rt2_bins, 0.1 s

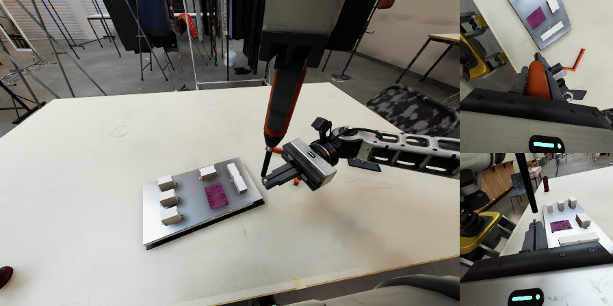R 293 -123 135, -26 94 -21, 96 27 0, 2. L 292 -107 310, 1 0 -100, 82 -57 1, 34. Base. Head -8 46. Camera 120 -12 421, 69 -10 -72, -15 -99 0

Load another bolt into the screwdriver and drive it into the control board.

0 128 128 128 128 128 128 255 128 128 128 128 128 128 255 128 128 128 128 128
